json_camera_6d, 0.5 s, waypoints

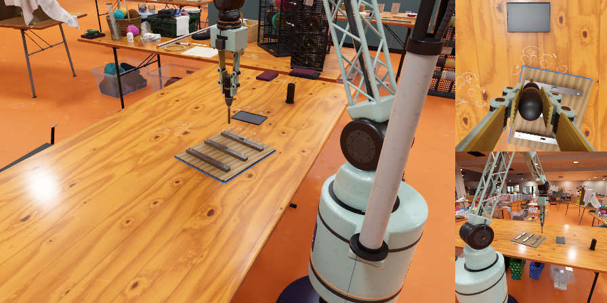R 5 -253 1458, 0 86 52, 78 32 -53, 35. Base. Camera 728, 1 -87 -50
{"arm": {"position": [0.005, -0.253, 1.458], "rotation": [0.623, -0.406, 0.668, 0.782, 0.321, -0.534], "gripper": 0.035}, "base": [0.000, 0.000, 0.000]}

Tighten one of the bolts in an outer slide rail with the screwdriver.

{"arm": {"position": [-0.007, -0.234, 1.454], "rotation": [0.623, -0.391, 0.678, 0.783, 0.322, -0.533], "gripper": 0.000}, "base": [0.000, 0.000, 0.000]}
